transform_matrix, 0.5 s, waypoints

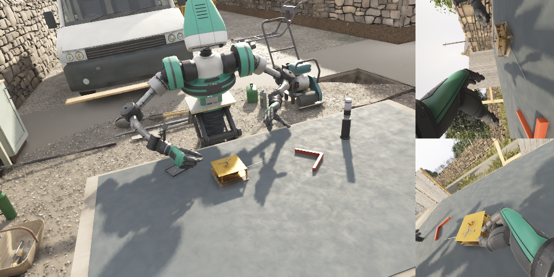R 558 -209 865, -3 92 -39, 99 -4 -15, 3, tips 15 33 124, 16 60 125, 6 43 75, -10 40 66, -21 39 60. L 532 190 900, 88 11 -45, -24 94 -25, 96, tips 15 12 123, 21 -104 125, 4 -107 126, -12 -106 122, -28 -104 102. Base. Camera 1678 -369 1563, -87 16 -47, 26 96 -14
right matrix: 0.156 0.987 -0.026 0.558 0.393 -0.038 0.919 -0.209 0.906 -0.154 -0.394 0.865; gripper: 0.003; thumb: 0.015 0.033 0.124; index: 0.016 0.060 0.125; middle: 0.006 0.043 0.075; ring: -0.010 0.040 0.066; little: -0.021 0.039 0.060
left matrix: -0.399 -0.243 0.884 0.532 -0.327 0.938 0.111 0.190 -0.857 -0.245 -0.454 0.900; gripper: 0.096; thumb: 0.015 0.012 0.123; index: 0.021 -0.104 0.125; middle: 0.004 -0.107 0.126; ring: -0.012 -0.106 0.122; little: -0.028 -0.104 0.102
base: 0.000 0.000 0.000

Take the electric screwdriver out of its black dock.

right matrix: 0.156 0.987 -0.026 0.558 0.394 -0.038 0.918 -0.209 0.906 -0.154 -0.395 0.864; ring: -0.010 0.041 0.065; little: -0.021 0.039 0.059
left matrix: -0.124 -0.630 0.767 0.528 -0.156 0.776 0.612 0.379 -0.980 -0.043 -0.194 0.899; index: 0.021 -0.106 0.125; ring: -0.012 -0.107 0.122; little: -0.028 -0.105 0.103
